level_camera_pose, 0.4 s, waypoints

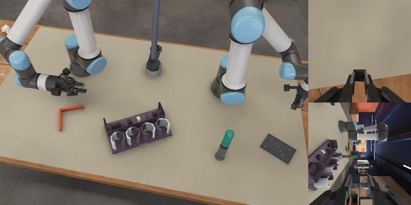R -329 990 799, 98 -1 -19, -1 -100 0, 36. L 736 1173 843, 1 100 0, 36 0 93, 19. Camera 2011, 0 81 59, 100 0 0
R418747450598499481499400500036 L684793461501600500536500593019

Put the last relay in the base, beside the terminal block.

L649787444500600499570501572010
